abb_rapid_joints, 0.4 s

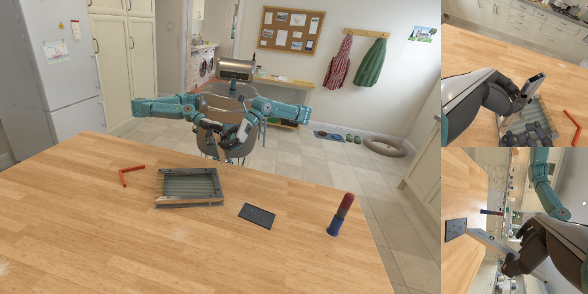R joints 107 55 -83 130 42 -30 -1, 555 -63 1030, 84 25 -49, -9 94 33, 25, tips 16 19 107, 16 74 108, 6 44 74. L joints 121 21 -83 81 97 -61 97, 605 -58 1067, -19 -78 -60, -90 -10 42, 8, tips 15 -34 124, 24 -57 125, 6 -58 125. Torso joints 167. Base. Camera 1429 -112 1501, -87 5 -48, 1 99 10
T_ROB_R: MoveAbsJ [106.7,55.1,-82.6,129.6,42.5,-29.7,-0.7], vmax, fine, tool0;
T_ROB_R: g_MoveTo 24.7;
T_ROB_R: Set_thumb [16.1,19.3,106.8];
T_ROB_R: Set_index [16.4,74.4,107.7];
T_ROB_R: Set_middle [6.1,43.6,74.4];
T_ROB_L: MoveAbsJ [120.6,20.6,-83.2,81.5,96.7,-61.2,96.6], vmax, fine, tool0;
T_ROB_L: g_MoveTo 8.2;
T_ROB_L: Set_thumb [14.9,-34.1,123.9];
T_ROB_L: Set_index [23.7,-56.8,125.4];
T_ROB_L: Set_middle [6.4,-57.8,125.4];
Set_torso [167.2];
Set_base [0.0,0.0,0.0];

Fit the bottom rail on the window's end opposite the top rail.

T_ROB_R: MoveAbsJ [105.2,51.6,-85.5,123.7,38.6,-26.1,-1.0], vmax, fine, tool0;
T_ROB_R: g_MoveTo 24.6;
T_ROB_R: Set_thumb [16.0,19.1,106.8];
T_ROB_R: Set_index [16.4,74.3,108.0];
T_ROB_R: Set_middle [6.1,43.7,74.9];
T_ROB_L: MoveAbsJ [120.6,20.6,-83.2,81.5,96.7,-61.1,96.6], vmax, fine, tool0;
T_ROB_L: g_MoveTo 0.0;
T_ROB_L: Set_thumb [17.2,-53.0,117.0];
T_ROB_L: Set_index [22.2,-46.5,121.5];
T_ROB_L: Set_middle [6.0,-49.5,121.8];
Set_base [0.0,0.1,0.0];
